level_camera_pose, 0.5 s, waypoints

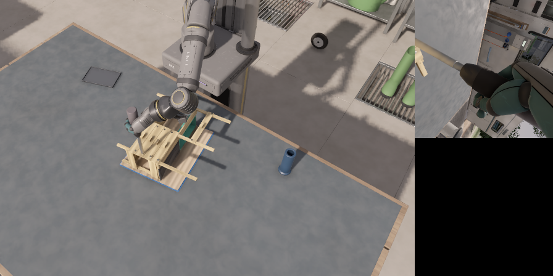R -232 877 704, -63 51 58, -60 14 -79, 0, tips 13 40 103, 16 47 103, 4 28 98. Base. Camera 1138, 1 81 59, 100 -1 0
R442719426437551558440514421000t500500500i500500500m500500500 B500500500

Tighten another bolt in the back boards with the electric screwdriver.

R442721426437552557440514421000t504515494i500489495m500499500
